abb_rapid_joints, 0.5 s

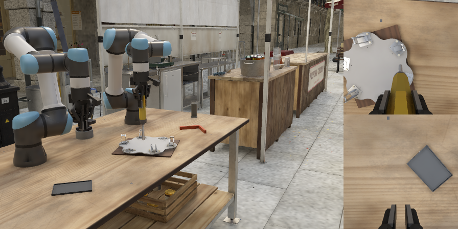R joints -23 -19 122 104 90 -23, 429 -430 232, 0 -1 -100, 0 -100 1, 12. L joints 39 22 75 97 90 43, 482 -88 264, -1 1 -100, 7 -100 -1, 29. Camera 1423 -1412 576, -49 84 -23, 86 50 -2
T_ROB_R: MoveAbsJ [-22.6,-18.6,122.4,103.8,90.2,-22.5], vmax, fine, tool0;
T_ROB_R: g_MoveTo 12.0;
T_ROB_L: MoveAbsJ [38.7,22.4,75.2,96.8,90.4,42.6], vmax, fine, tool0;
T_ROB_L: g_MoveTo 29.2;

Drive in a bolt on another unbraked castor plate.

T_ROB_L: MoveAbsJ [36.7,23.8,74.0,97.2,90.5,40.6], vmax, fine, tool0;
T_ROB_L: g_MoveTo 15.3;
